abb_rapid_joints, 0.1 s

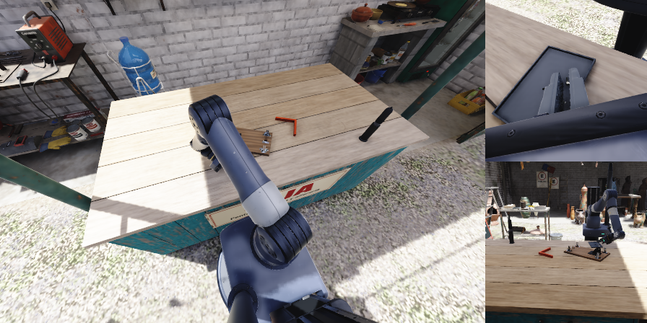R joints -19 68 73 -21 99 -23, 401 35 794, -66 -60 -45, -71 69 13, 12. Torso joints 455. Base. Camera 10 132 1469, 54 -18 -82, -31 -95 0
MoveAbsJ [-19.1,67.8,73.2,-21.1,99.1,-22.9], vmax, fine, tool0;
g_MoveTo 11.6;
Set_torso [455.0];
Set_base [0.0,0.0,0.0];

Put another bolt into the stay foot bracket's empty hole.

MoveAbsJ [-18.9,68.5,73.5,-21.1,98.0,-22.6], vmax, fine, tool0;
